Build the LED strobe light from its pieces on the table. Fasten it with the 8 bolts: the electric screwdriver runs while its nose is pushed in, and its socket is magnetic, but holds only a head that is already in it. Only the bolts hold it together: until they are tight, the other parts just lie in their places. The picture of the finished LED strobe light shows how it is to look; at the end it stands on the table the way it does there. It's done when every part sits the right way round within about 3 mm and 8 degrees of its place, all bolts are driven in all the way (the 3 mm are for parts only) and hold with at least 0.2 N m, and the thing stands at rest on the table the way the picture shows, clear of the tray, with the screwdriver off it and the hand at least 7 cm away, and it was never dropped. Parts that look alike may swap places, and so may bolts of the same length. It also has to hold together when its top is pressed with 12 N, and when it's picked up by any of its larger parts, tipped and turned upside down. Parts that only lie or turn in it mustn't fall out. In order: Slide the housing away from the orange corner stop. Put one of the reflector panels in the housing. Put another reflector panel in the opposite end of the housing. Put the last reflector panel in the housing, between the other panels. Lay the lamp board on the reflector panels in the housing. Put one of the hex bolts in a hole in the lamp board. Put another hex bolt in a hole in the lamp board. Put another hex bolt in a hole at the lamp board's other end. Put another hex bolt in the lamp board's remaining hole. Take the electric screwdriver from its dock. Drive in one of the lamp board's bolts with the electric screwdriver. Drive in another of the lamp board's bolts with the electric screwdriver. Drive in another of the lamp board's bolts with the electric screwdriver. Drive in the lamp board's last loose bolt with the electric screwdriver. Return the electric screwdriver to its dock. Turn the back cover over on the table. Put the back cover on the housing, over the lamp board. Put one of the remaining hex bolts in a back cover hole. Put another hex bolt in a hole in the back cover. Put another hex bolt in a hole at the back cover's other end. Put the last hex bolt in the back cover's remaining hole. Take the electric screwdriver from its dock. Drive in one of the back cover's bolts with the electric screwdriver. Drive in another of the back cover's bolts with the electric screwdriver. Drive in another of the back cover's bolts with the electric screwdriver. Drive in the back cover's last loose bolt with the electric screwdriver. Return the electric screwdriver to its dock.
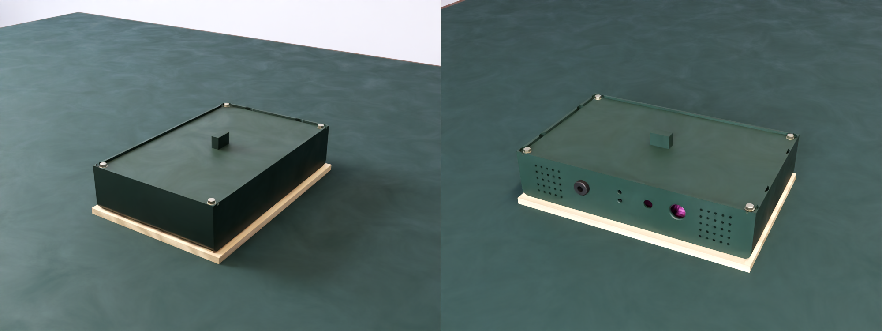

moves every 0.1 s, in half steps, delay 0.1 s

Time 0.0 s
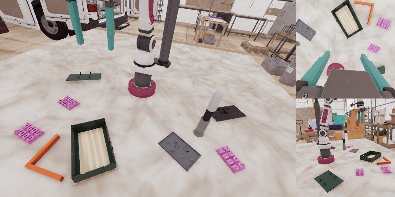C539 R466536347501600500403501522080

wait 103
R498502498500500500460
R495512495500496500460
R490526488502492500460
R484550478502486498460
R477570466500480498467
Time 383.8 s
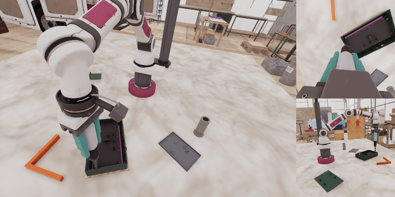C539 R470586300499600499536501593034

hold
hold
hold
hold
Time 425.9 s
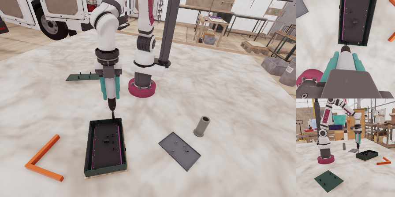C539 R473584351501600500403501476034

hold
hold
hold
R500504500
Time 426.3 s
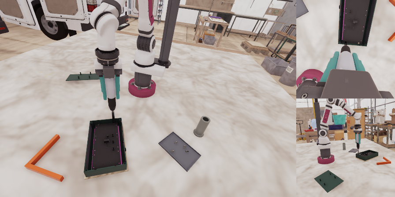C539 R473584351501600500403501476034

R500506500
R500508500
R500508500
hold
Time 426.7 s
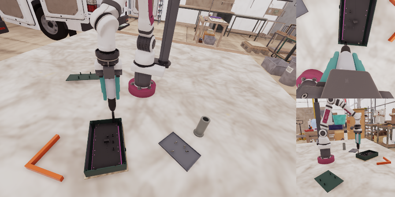C539 R473585351501600500403501476034

R500506500
hold
R500508500
hold
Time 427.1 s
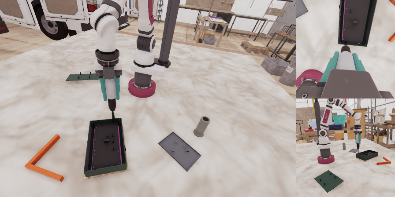C539 R473585351501600500403501476034

hold
hold
R500506500
R500508500
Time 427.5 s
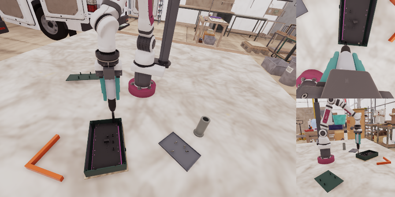C539 R473585351501600500403501476034

hold
R500508498
hold
R500510498
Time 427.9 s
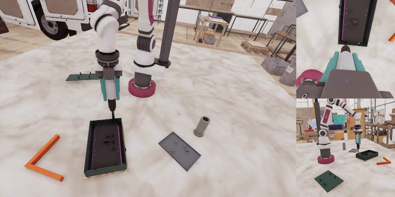C539 R473586351501600500403501476034

R500510500
hold
R500510500
hold
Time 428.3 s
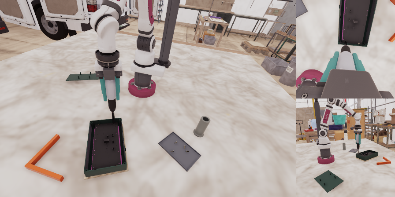C539 R473586351501600500403501476034

R500512500
hold
hold
hold
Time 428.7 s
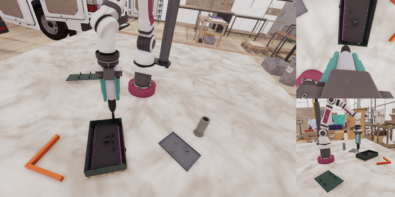C539 R473586351501600500403501476034

R500512498
hold
hold
hold
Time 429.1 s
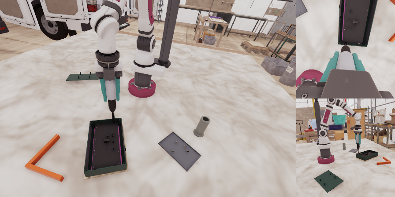C539 R473586351501600500403501476034

hold
hold
hold
hold
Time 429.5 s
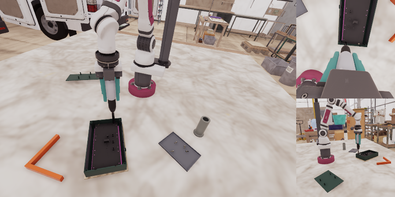C539 R473586351501600500403501476034

hold
hold
hold
hold
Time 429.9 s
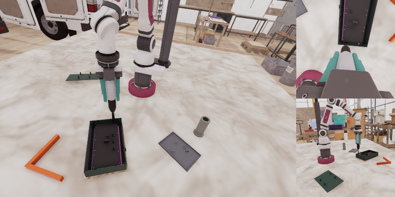C539 R473586351501600500403501476034

hold
hold
hold
hold
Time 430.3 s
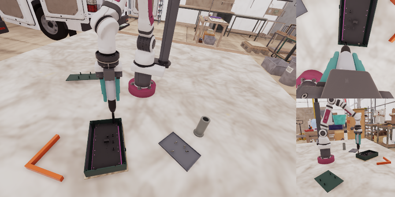C539 R473586351501600500403501476034

hold
hold
hold
hold
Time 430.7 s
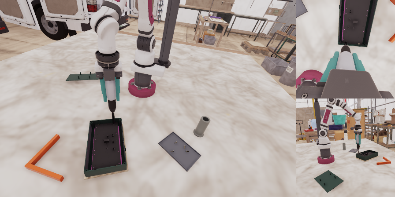C539 R473586351501600500403501476034

hold
hold
hold
hold
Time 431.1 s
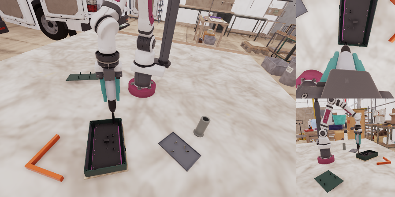C539 R473586351501600500403501476034

hold
hold
hold
hold
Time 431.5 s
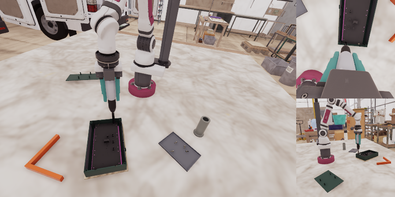C539 R473586351501600500403501476034

hold
hold
hold
hold
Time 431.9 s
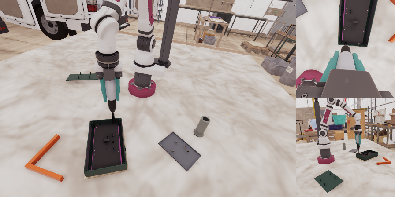C539 R473586351501600500403501476034

hold
hold
hold
hold
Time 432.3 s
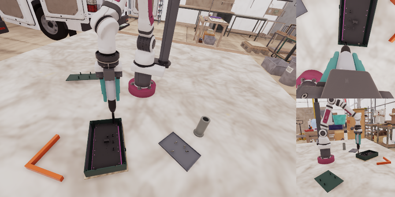C539 R473586351501600500403501476034

hold
hold
hold
hold
